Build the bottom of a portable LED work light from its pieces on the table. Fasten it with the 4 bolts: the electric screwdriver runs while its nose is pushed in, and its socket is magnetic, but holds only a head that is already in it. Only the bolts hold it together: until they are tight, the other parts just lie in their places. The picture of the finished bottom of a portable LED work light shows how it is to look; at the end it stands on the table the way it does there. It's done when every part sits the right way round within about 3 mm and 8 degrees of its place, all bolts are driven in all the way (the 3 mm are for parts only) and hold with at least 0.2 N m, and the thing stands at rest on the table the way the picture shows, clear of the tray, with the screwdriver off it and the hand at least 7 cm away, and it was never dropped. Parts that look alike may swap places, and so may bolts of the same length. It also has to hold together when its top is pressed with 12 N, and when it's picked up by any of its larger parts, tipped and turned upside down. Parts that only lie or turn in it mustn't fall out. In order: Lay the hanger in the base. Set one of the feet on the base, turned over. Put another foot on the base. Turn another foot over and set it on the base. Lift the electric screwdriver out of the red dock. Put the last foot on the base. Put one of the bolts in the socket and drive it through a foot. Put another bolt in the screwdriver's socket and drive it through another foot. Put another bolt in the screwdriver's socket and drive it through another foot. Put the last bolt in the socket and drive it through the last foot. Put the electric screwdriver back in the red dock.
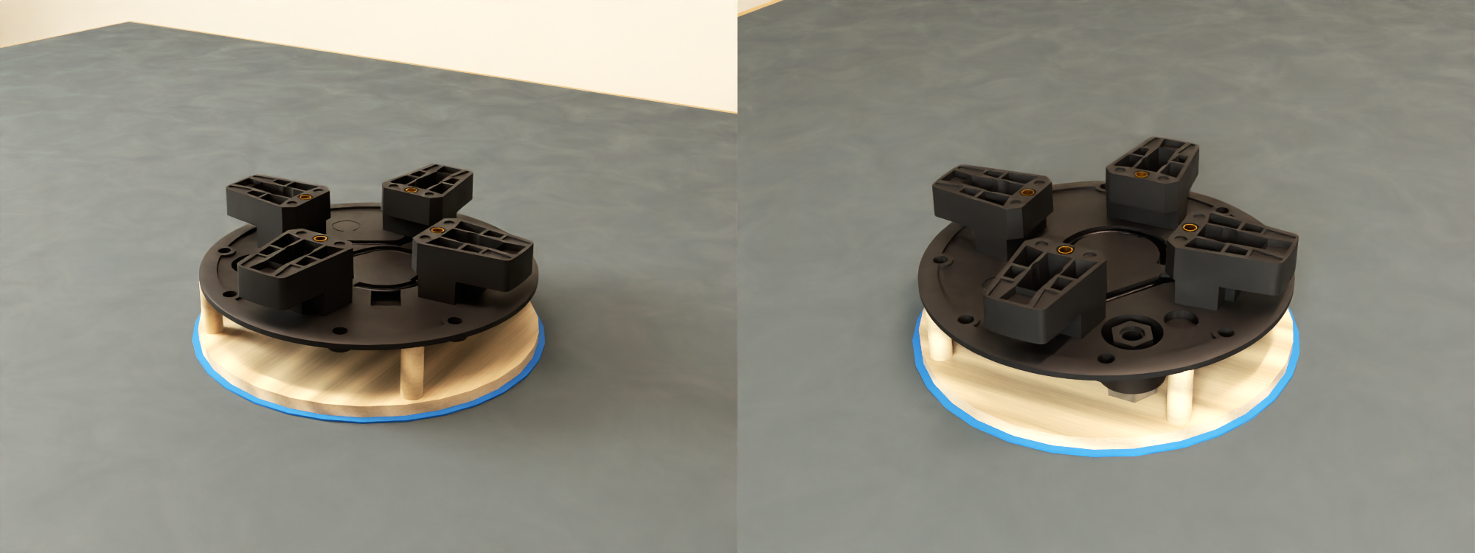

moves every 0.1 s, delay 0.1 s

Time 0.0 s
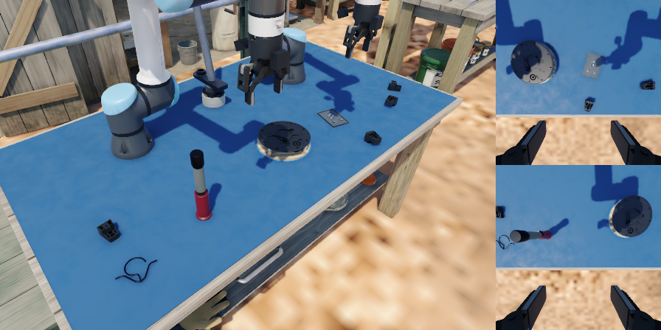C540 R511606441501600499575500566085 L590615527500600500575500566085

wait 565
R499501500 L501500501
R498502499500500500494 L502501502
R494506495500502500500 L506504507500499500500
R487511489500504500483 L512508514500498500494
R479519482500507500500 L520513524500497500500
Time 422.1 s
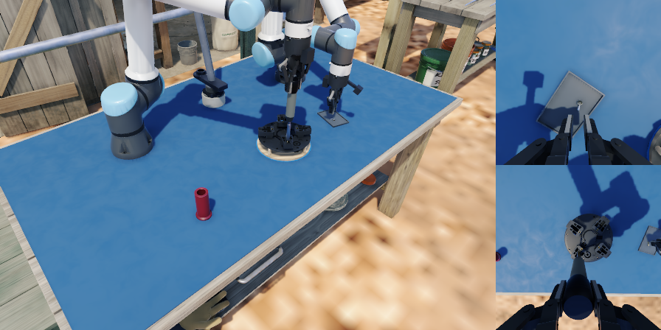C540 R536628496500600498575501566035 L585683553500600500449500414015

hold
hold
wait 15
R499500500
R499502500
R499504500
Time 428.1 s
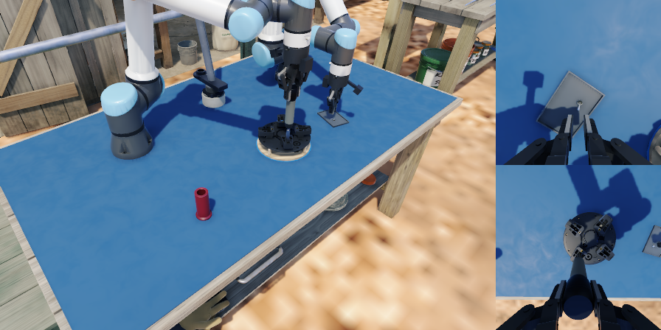C540 R535635496500600498575501566035 L585683553500600500449500414015

hold
R500506500
hold
hold
hold
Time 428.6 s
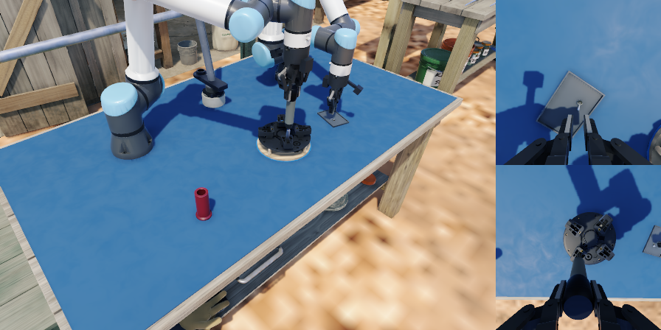C540 R536635496500600498575501566035 L585683553500600500449500414015

hold
hold
hold
R500506500
hold
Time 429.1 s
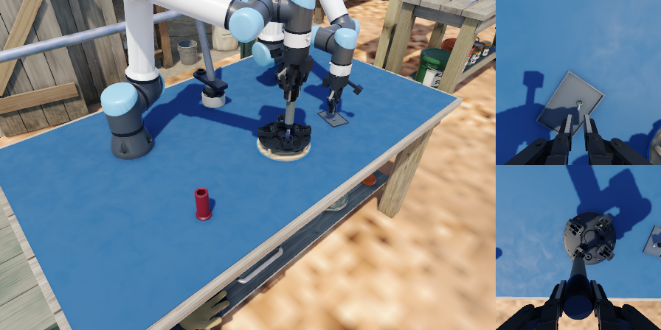C540 R536635496500600498575501566035 L585683553500600500449500414015

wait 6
L500501500500501500500
L500503499500503500497
L500508500500508500507
L500511500500511500507
L500512500500510500500
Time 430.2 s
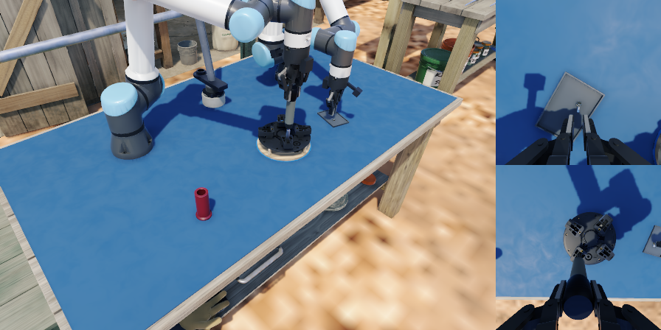C540 R536635496500600498575501566035 L585686553500600500440500420012

L500512499500507500500
L500511500500504500500
L500508501
L500506501
L500504500
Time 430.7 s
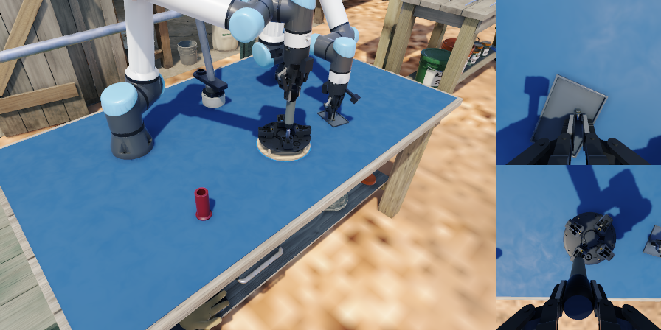C540 R536635496500600498575501566035 L585691553499600500434500424010

hold
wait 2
L500501499500500500495
L500501499500500500495
L500501500500500500492
L500498500
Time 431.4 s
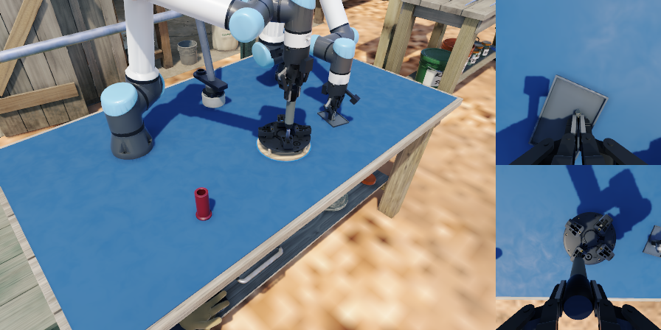C540 R536635496500600498575501566035 L585692553500600500434500424003

hold
L500502500
hold
hold
R499506500
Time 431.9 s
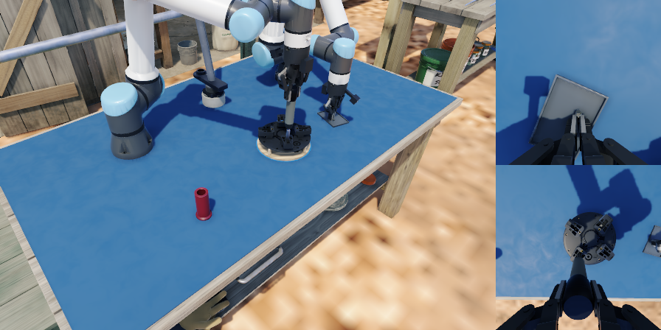C540 R536635496500600498575501566035 L585692553500600500434500424003

hold
hold
hold
hold
hold
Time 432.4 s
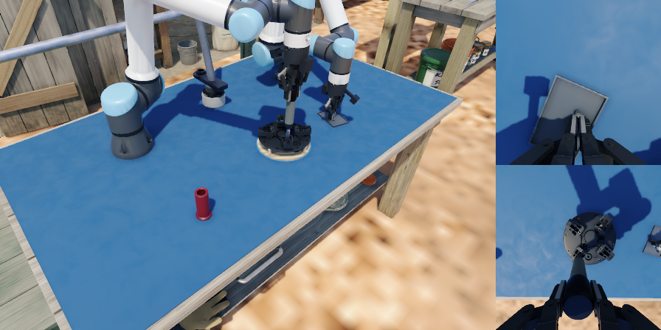C540 R535635496500600498575501566035 L585692553500600500434500424003

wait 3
R500505500 L501500500
R500504500 L501498500
R500498500 L500494500500499500500
R500490500 L499489500501496501500
R500480501 L498485499503488505500
R501469502 L498484498505478509500
R505465506 L497487496508468512500
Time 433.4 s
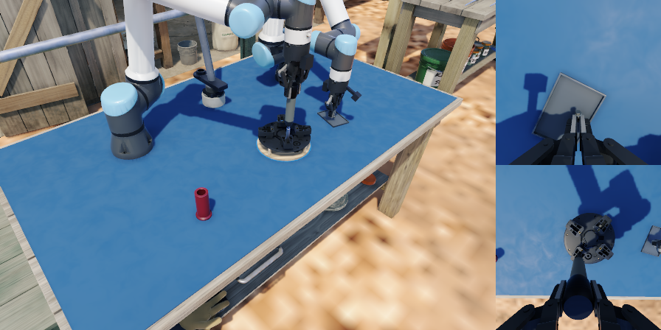C540 R536629497500600498575501566035 L585686553495600503445499416003

R510466513 L496490496512460514500
R517468524 L496491496516456514500
R525472535 L496492496518456514500
R530477542500499499500 L496493495520456514500
R532482545 L497493495523456513500
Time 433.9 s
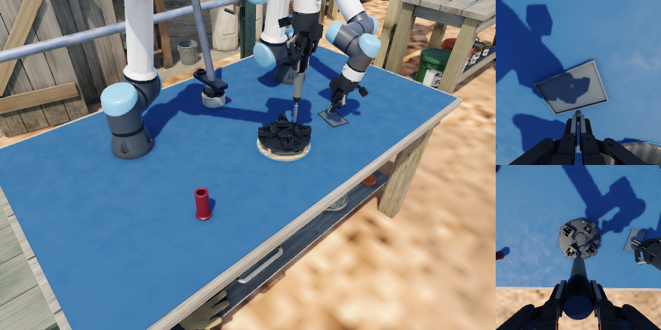C540 R545612509500600498575502566035 L583681551465593513518520404003

R533488545 L496493495525458512500
R535492547 L496494494527458512500
R533498543 L496494494529460512500
R530504538500501500500 L496494494532461512500
R521509527 L496494493534463512500
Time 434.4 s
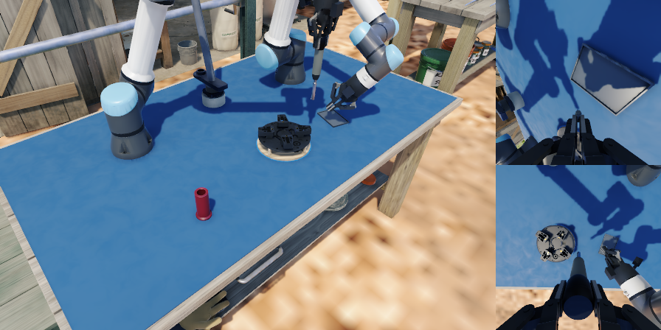C540 R563607533500600497575502566035 L581677548436575516566565462003

R513510517 L496495493536465512500
R507506507 L496495493537467512500
R503503502 L496495493538468512500
L495495494540470512500
L495495494541473512500
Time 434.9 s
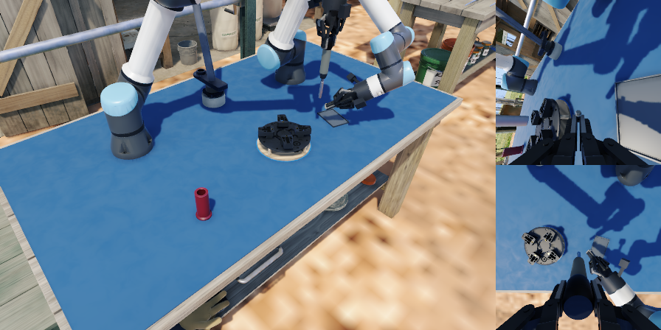C540 R568611540500600498575501566035 L578674544414549511547570553003

L494495494542475513500
L494495495541477514500
L491496496537481513500
L488496496532486511500
L487498497520491507500
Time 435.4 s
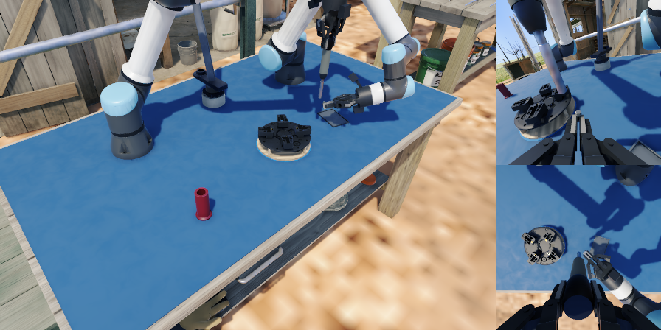C540 R568611539500600498575501566035 L574671541403524500504515599003

L487499499510496504500
L490499499504498501500
L495499499
L499500500500500500500
hold
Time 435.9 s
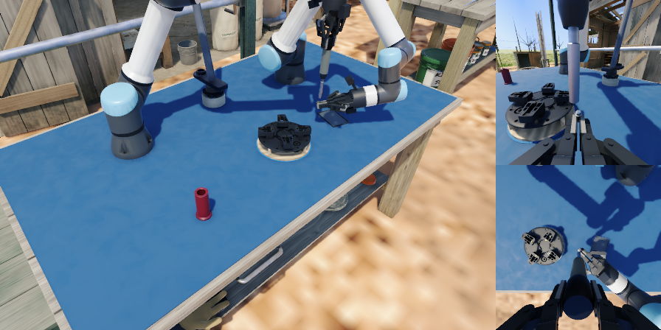C540 R568611539500600498575501566035 L569670541402519497497500600003

hold
L500500500
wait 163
R500500501
R500502501
R499505501
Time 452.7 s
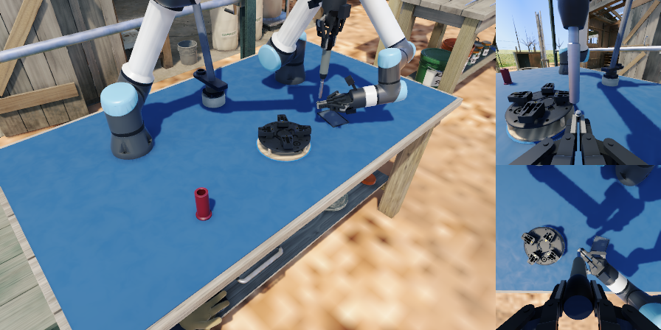C540 R568612540500600498575501566035 L569671541402519498498500600003

R499507502
R498507503
R499506502
R499503500
R500502500
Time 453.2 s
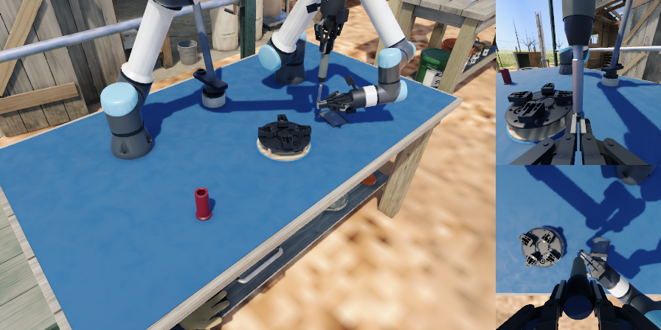C540 R567616541500600498575502566035 L569671541402519498498500600003

R500501500
R500501500
R500500500
L500499500
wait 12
R500501501
hold
